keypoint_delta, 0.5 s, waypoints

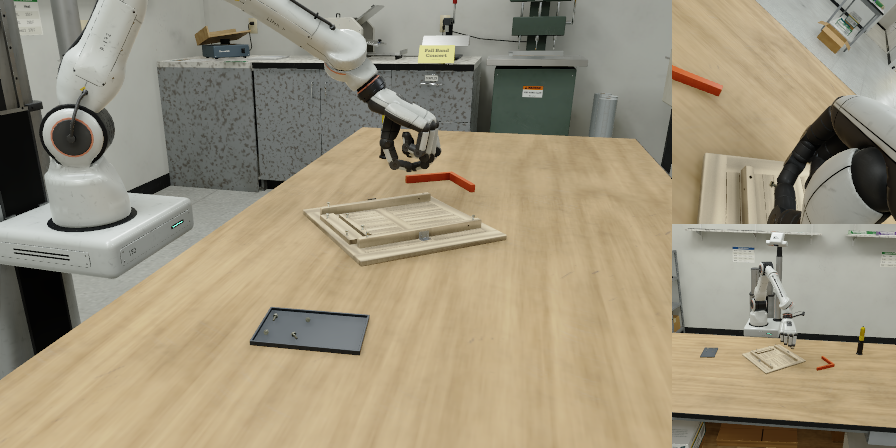R 163 323 1208, 4 100 -1, 99 -4 -12, 0, tips 24 59 154, 27 74 155, 9 63 94, -14 59 83, -30 58 75. Base. Camera 1167, 0 34 94, 100 1 0

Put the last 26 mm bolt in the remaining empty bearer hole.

R441472415492501498501501502t500502499i500499500m500499500r500500500l500500500 B500500500
